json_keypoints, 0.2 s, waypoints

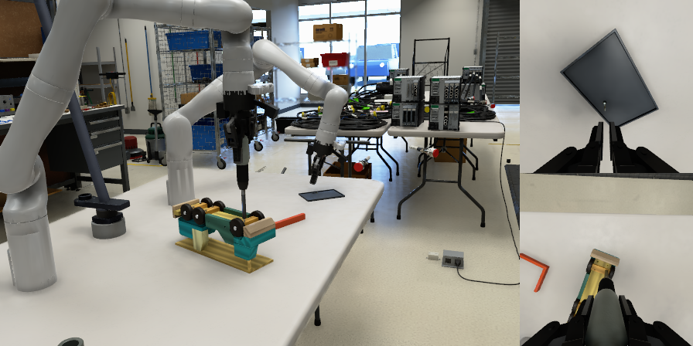R 508 -75 296, -1 0 -100, 2 -100 0, 35. L 492 575 68, -28 -3 -96, 10 -100 0, 8. Camera 990 -1062 509, -39 89 -24, 92 39 -4
{"right": {"points": [509.7, -75.0, 415.6, 507.4, -47.4, 295.7, 508.6, -102.1, 295.6]}, "left": {"points": [525.2, 578.3, 183.7, 493.3, 561.3, 68.5, 490.6, 589.1, 68.5]}}

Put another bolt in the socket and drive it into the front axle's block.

{"right": {"points": [509.7, -74.9, 414.7, 507.5, -52.0, 294.7, 508.5, -97.5, 294.7]}, "left": {"points": [525.1, 578.5, 183.8, 493.2, 560.9, 68.5, 490.5, 589.8, 68.6]}}
